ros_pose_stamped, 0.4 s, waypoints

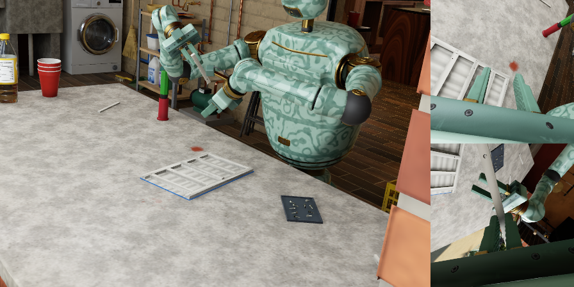R 532 -59 1092, 0 87 -49, -72 34 61, 10. L 535 28 968, 1 -74 -67, -86 -34 37, 38. Base. Camera 1510 1231 1415, -60 -72 -34, -78 62 9
right_pose: {position: {x: 0.5319, y: -0.0589, z: 1.0924}, orientation: {x: -0.339, y: 0.793, z: 0.466, w: 0.197}}
right_gripper: {position: 0.0105}
left_pose: {position: {x: 0.5350, y: 0.0278, z: 0.9677}, orientation: {x: 0.793, y: -0.455, z: 0.204, w: 0.350}}
left_gripper: {position: 0.0382}
base: {forward: 0.0000, left: 0.0000, turn_left: 0.000}

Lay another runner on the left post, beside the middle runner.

right_pose: {position: {x: 0.5392, y: -0.0191, z: 1.1156}, orientation: {x: -0.281, y: 0.675, z: 0.630, w: 0.263}}
right_gripper: {position: 0.0000}
left_pose: {position: {x: 0.5244, y: 0.0288, z: 1.0602}, orientation: {x: 0.710, y: -0.325, z: 0.261, w: 0.567}}
left_gripper: {position: 0.0352}
base: {forward: 0.0001, left: -0.0002, turn_left: 0.000}
